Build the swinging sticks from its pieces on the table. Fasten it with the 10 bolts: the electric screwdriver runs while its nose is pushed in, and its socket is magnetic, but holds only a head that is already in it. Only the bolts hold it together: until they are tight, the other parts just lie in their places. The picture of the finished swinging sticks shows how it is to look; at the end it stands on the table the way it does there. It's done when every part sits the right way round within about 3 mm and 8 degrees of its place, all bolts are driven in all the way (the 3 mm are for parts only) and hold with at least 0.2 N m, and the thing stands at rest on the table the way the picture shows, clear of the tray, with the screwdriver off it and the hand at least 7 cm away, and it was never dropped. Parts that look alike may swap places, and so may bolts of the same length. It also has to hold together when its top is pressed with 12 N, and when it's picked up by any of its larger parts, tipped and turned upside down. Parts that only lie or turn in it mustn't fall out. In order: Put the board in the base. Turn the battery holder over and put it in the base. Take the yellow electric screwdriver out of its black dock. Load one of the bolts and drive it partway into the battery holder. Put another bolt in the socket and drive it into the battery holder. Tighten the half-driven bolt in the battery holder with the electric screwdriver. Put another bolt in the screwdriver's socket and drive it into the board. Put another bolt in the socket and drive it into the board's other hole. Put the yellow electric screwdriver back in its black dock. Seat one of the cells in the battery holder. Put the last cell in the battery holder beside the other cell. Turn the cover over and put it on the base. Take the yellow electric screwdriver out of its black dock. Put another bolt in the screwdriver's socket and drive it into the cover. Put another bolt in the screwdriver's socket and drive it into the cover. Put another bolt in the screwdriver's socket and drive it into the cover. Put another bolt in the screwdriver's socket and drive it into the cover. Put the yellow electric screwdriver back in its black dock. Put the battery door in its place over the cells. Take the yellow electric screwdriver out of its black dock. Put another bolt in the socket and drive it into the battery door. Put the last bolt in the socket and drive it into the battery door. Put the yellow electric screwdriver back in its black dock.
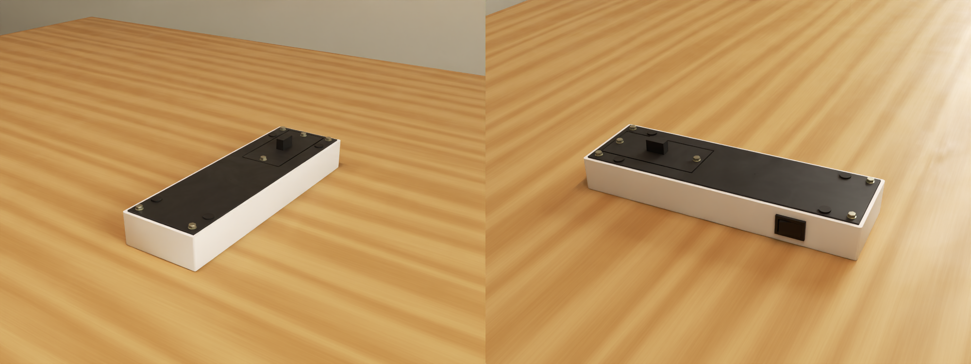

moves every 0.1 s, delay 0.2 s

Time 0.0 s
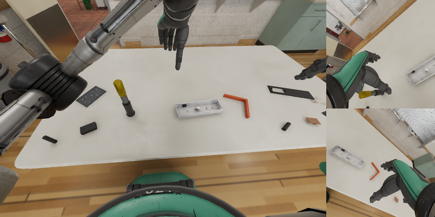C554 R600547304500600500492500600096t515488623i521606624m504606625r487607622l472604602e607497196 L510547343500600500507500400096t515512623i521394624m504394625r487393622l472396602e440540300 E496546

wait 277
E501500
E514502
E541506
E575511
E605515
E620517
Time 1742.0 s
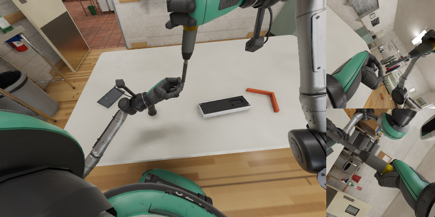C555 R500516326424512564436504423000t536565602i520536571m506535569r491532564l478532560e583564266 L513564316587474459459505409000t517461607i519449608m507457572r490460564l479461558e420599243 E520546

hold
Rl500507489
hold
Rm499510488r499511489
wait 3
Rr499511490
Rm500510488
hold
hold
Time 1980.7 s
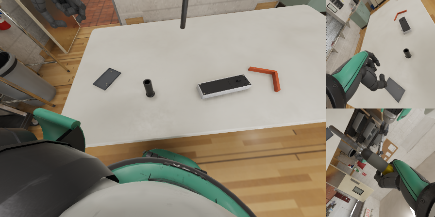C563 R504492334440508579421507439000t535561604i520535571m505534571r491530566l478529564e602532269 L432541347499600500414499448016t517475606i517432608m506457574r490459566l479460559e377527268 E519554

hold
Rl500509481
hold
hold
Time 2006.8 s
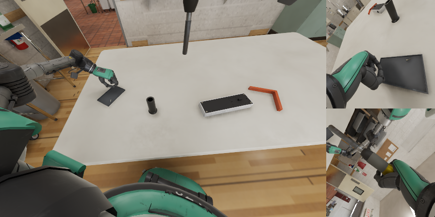C555 R499494326442508581419507441000t535561604i520535571m505535571r491530566l479529564e597535259 L413616372504600500400504497000t517462606i519449608m507456570r490459562l478461557e395541297 E520546

L497495489500517500500
L497496489499517500500
L497499490499517499500
Rl499509483 L497502489499517499500
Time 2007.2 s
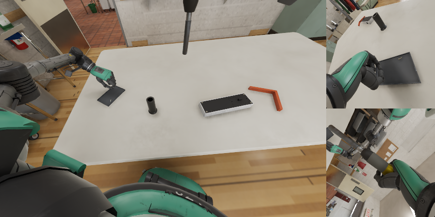C555 R499494326442508581419507441000t535561604i520535571m505535571r491530566l479529564e597535259 L412614367504600499403504523000t517462606i519449608m507456570r490459562l478461557e397541299 E520546

L497504489500516500500
L497505489500516500500
L497506490500516500500
L498506490499516500500
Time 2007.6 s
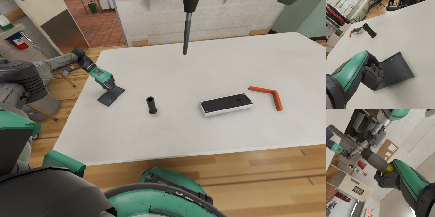C555 R499494326442508581419507441000t535561604i520535571m505535571r491530566l478529564e597535259 L410615363504600498410505544000t517462606i519449608m507456570r490459562l478461557e400542301 E520546

L497507491499513500500
Rr499513487 L499509493499510500500
L498510496500506500500
L500510498500503500500i501502498
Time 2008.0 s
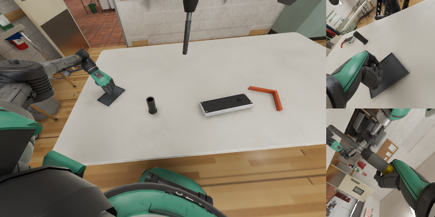C555 R499494326442508581419507441000t535561604i520535571m505535571r491530566l478529564e597535259 L409617359504600496421506561000t517462606i519449608m507456570r490459562l478461557e403544303 E520546

L499508500
L500505500
Rr498512486 L500502500i500502499
Ri501510486
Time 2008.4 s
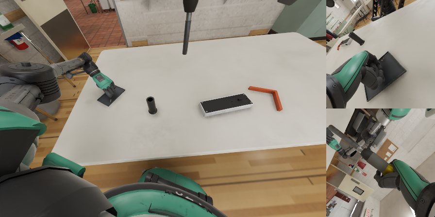C555 R499494326442508581419507441000t535561604i520535571m505535571r491531566l478529564e597535259 L409621359504600496424506564000t517462606i520449608m507456570r490459562l478461557e406546304 E520546

hold
hold
Lt500498499
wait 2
L500500500
L500501500
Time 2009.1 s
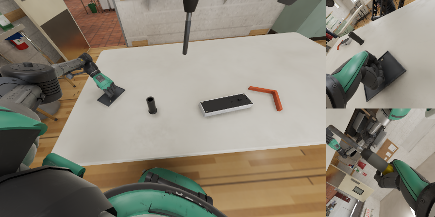C555 R499494326442508581419507441000t535561604i520535571m505535571r491531566l478529564e597535259 L409622359504600496424506564000t517462607i519449608m507456570r490459562l478461557e406547304 E520546

hold
L501501499
hold
Rl500509483
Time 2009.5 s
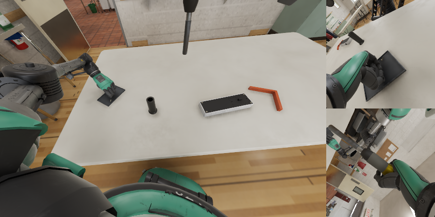C555 R499494326442508581419507441000t535561604i520535571m505535571r491531566l478529564e597535259 L409622359504600496424506564000t517462607i519449608m507456570r490459562l478461557e407547305 E520546

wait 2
Rr498512485
hold
Lt500499500i500501500
Lt500499500i500501500
Lt500501500i500499500
Lt500502500i500498500
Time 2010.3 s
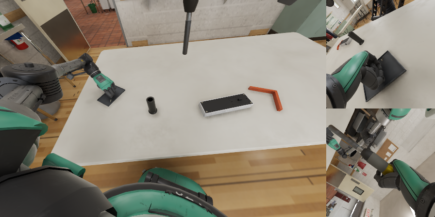C555 R499494326442508581419507441000t535561604i520535571m505535571r491530566l479529564e597535259 L409622359504600496424506564000t517462607i519449608m507456570r490459562l478461557e406547304 E520546

Lt500503500i500497500
Rr499512486 Lt500506500i499491500m500500502r500500502l500500501
Lt500504500l500500502
Lt500502500m500500503r500501503
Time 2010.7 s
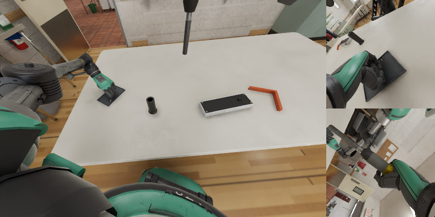C555 R499494326442508581419507441000t535561604i520535571m505535571r491530566l479529564e597535259 L409622359504600496424506564000t517464607i519446608m507456570r490459562l478461557e406547304 E520546

Ll501500502
Lm499500502
hold
hold
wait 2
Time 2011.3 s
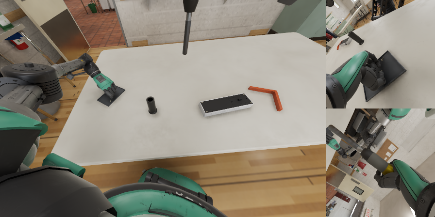C555 R499494326442508581419507441000t535561604i520535571m505535571r491530566l479529564e597535259 L409622359504600496424506564004t517467607i518439608m506456574r490460566l479461560e406547304 E520546

Rr498512486
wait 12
L500498500
L500496499
L500492499
L500489498501502500500
L500487496501505500500
L499489492502508501500
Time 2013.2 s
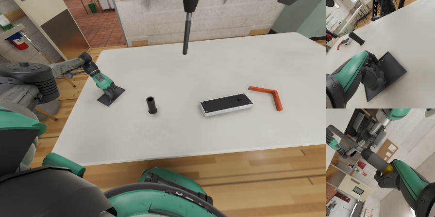C555 R499494326442508581419507441000t535561604i520535571m505535571r491530566l479529564e597535259 L409621358504600496424506564004t517467607i518439608m506456574r490460566l479461560e405546304 E520546

L499492488502512501500
L498495486503516502500
L498496485504518502500
L497496485504519501500
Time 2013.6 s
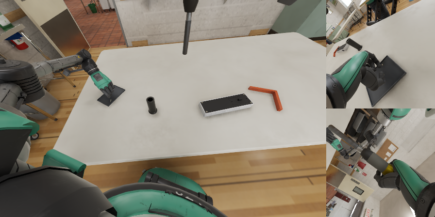C555 R499494326442508581419507441000t535561604i520535571m505535571r491530566l479529564e597535259 L409617355502600498433503574004t517467607i518439608m506456574r490460566l479461560e399542301 E520546

L497496486503519501500
L497497488503519501500
L498497490503519501500e493492494
L498497491502519501500
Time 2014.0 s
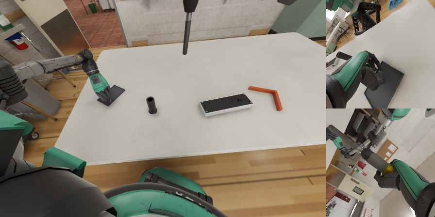C555 R499494326442508581419507441000t535561604i520535571m505535571r491530566l479529564e597535259 L407615350500600504455497589004t517467607i518439608m506456574r490460566l479461560e393538296 E520546

L498497492502519501500
L498497492502518500500
L498497493502518500500
L498497494502519500500
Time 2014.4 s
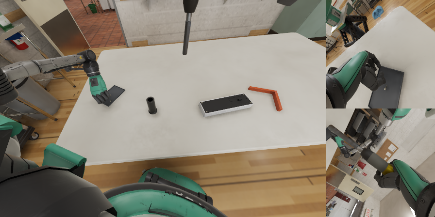C555 R499495327442508581419507441000t535561604i520535571m505535571r491530566l479529564e597535259 L406615347501600508480493598004t517467607i518439608m506456574r490460566l479461560e390536293 E520546

L498497495502519501500
L498497496502519501500
L498497496501519501500
L498498497501519500500
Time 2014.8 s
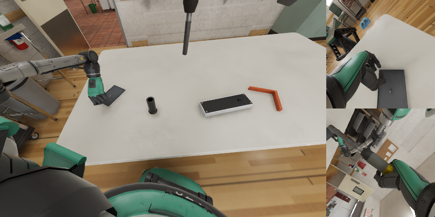C555 R499495326442508581419507441000t535561604i520535571m505535571r491530566l479529564e597535259 L406614344503599510506490599004t517467607i518439608m506456574r490460566l479461560e388535291 E520546

L499498498501519500500
L499498499501520501500
L499499500501520501500
L499500501501519501500
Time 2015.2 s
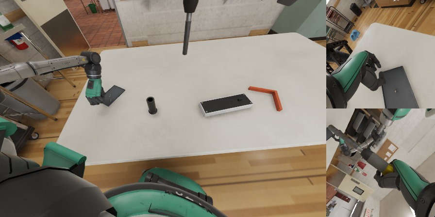C555 R499495326442508581419507441000t535561604i520535571m505535571r491530566l479529564e597535259 L405613344505599511529488595004t517467607i518439608m506456574r490460566l479461560e386534289 E520546

L500501501500519501500
L500502502500520501500
L500502503500520501500
Rl499509483 L500502504500519501500
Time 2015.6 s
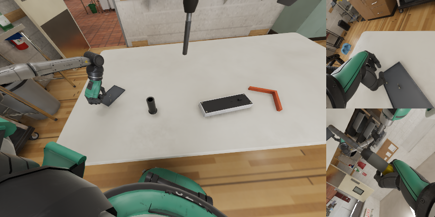C555 R499495326442508581419507441000t535561604i520535571m505535571r491530566l479529564e597535259 L405613344507599510554488583004t517467607i518439608m506456574r490460566l479461560e385534288 E520546

L501502504500519502500
L502502505500519502500
L502502506500519502500
L502502507500520502500
